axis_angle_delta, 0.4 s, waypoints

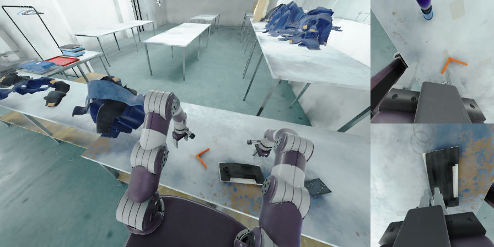R 577 -299 171, 1 0 -100, -97 -22 -1, 13. L 474 199 256, 0 -1 -100, 86 -52 0, 74. Base. Camera 21 24 927, 67 22 -71, 31 -95 0

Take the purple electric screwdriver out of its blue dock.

right position: 0.0 0.1 0.0
left position: 2.1 9.0 -0.3; rotation: 0.01 -0.01 -1.00 33.4; gripper: 6.2
base: 0.0 0.0 0.0
